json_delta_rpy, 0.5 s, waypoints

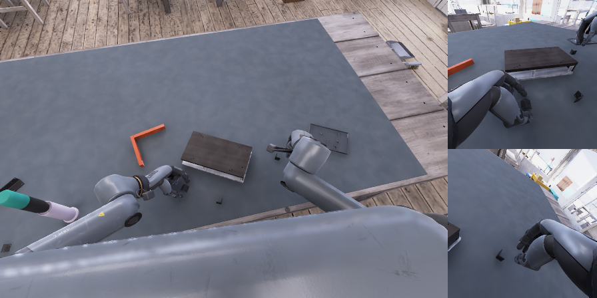R 400 -273 56, 0 0 -100, 87 -48 0, 10, tips 17 34 124, 25 60 124, 6 60 124, -13 40 67. L 335 106 14, -26 -51 -82, -94 31 11, 21, tips 17 -20 123, 26 -71 125, 6 -44 75, -13 -40 67. Base. Camera 113 -8 693, 45 -6 -89, -12 -99 0

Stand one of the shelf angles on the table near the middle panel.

{"right": {"position": {"x": 0.1, "y": -0.1, "z": -0.1}, "thumb": {"thumb_x": 0.1, "thumb_y": 0.2, "thumb_z": -0.6}, "index": {"index_x": 0.4, "index_y": -0.4, "index_z": 0.3}, "middle": {"middle_x": 0.0, "middle_y": 0.1, "middle_z": 0.8}, "ring": {"ring_x": -0.1, "ring_y": 0.0, "ring_z": 0.1}}, "left": {"position": {"x": -0.8, "y": -0.7, "z": -0.6}, "rotation": {"roll": 0.1, "pitch": 0.1, "yaw": 0.0}, "grip": 0.07, "thumb": {"thumb_x": 0.1, "thumb_y": -9.2, "thumb_z": -1.0}, "index": {"index_x": -1.2, "index_y": 10.2, "index_z": -2.1}, "middle": {"middle_x": 0.0, "middle_y": -0.1, "middle_z": -4.2}, "ring": {"ring_x": 0.0, "ring_y": 0.0, "ring_z": -4.1}}}
